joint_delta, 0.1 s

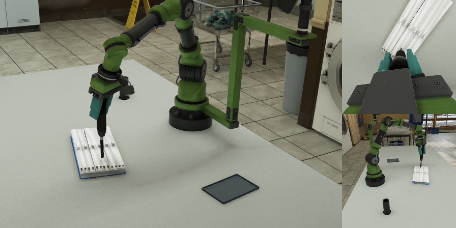R joints -41 28 -18 83 -33 82 65, 444 167 953, 15 -26 -95, -86 -50 0, 36. Camera 950 1445 1538, -47 -79 -40, -87 50 3

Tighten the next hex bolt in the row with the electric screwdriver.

R520465492555505464488464
